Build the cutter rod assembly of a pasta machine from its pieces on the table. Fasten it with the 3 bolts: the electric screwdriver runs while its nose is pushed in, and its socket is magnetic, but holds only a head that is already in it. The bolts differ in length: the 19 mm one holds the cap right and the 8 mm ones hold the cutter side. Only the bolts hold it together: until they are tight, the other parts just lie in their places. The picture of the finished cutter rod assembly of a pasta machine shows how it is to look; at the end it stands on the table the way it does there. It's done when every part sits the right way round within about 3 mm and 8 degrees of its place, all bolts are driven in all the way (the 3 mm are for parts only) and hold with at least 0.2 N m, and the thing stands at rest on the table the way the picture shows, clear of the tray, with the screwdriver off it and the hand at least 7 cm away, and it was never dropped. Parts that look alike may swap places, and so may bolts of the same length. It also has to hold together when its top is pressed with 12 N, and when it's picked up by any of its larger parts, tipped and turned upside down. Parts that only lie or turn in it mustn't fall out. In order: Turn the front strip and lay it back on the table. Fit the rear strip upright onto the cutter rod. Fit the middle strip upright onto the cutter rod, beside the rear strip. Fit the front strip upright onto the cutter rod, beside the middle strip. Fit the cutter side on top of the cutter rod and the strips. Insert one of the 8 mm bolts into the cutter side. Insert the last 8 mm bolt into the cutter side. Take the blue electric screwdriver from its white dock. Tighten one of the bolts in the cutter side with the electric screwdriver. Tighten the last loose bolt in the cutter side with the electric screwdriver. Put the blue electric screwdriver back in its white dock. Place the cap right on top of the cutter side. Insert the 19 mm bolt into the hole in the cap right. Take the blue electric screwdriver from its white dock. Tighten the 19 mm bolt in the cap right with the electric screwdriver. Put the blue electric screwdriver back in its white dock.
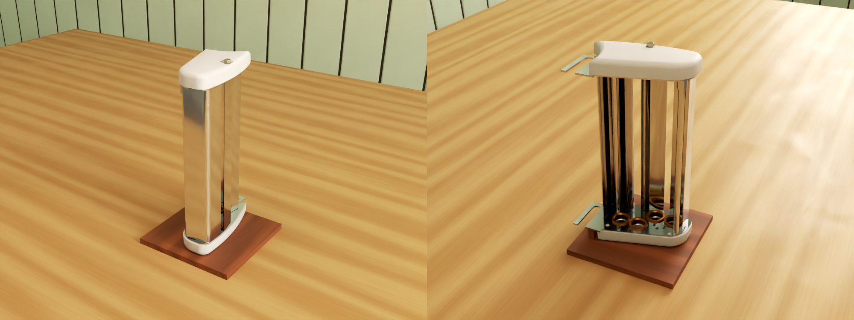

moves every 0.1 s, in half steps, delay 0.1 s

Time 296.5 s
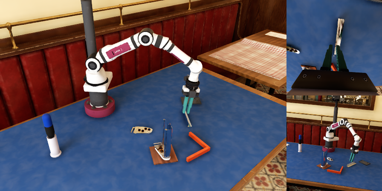C532 R556692515487598488599514509012

hold
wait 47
R501504502
R504512502500502500500
R507518503
R503516501
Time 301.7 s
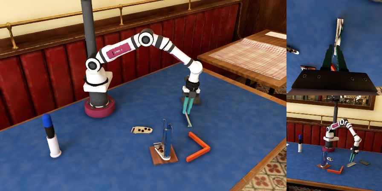C532 R557694516487598488599514508012

R500514500
R497514499
R498514501
R498514501
R500512500
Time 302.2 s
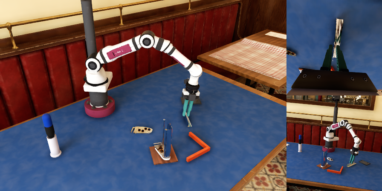C532 R557698516487598488599514508012

hold
hold
hold
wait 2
R500500500500500500488
hold
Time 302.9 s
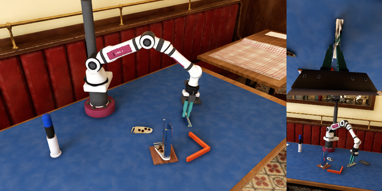C532 R557699516487598488599514508012

hold
hold
hold
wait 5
R500490500
R500478500
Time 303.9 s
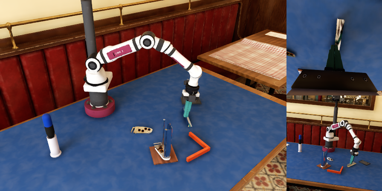C532 R557699516487598488599514508000

R500472500
R500470500
R500478500
hold
R500498500
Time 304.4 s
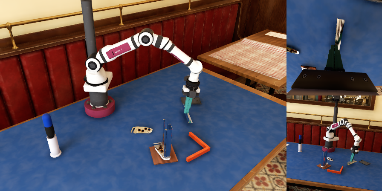C532 R557693516487598488599514508000

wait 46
R500488500
R498470501
R496462491508506497500
R491466475518514491500
R485474467527520487500
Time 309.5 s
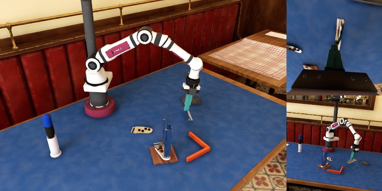C532 R556688515487599490599513507000

R482478466529522486500
R479480468529522486500
R476482468528522484500
R474482472528522484500
R472482473527522482500
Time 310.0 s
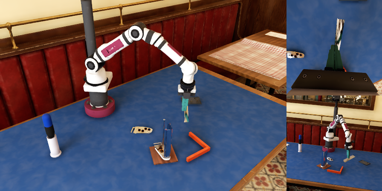C532 R551682507501599516599500490000

R471482474525524484500
R470484472524524482500
R467484476524524482500
R466484477524524482500
R467484479524526482500
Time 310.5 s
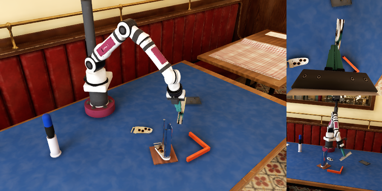C532 R544678501523591535594488468000

R467486479521526481500
R468486480521526481500
R470486479521524481500
R471488478523524480500
R475490476522524479500
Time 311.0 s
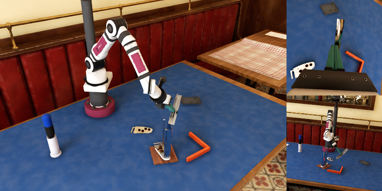C532 R535675496547577544581482445000

R478490474520526480500
R481492472521526481500
R481492467523524480500
R481492464522524479500
R480494465520526480500
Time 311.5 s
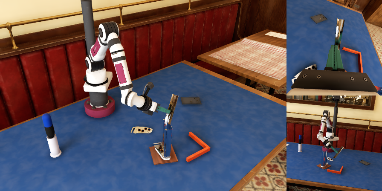C532 R530672489570557543563481424000

R480496465520526480500
R479498461520526480500
R478500459520526480500
R478500459522526479500
R479502457522526479500
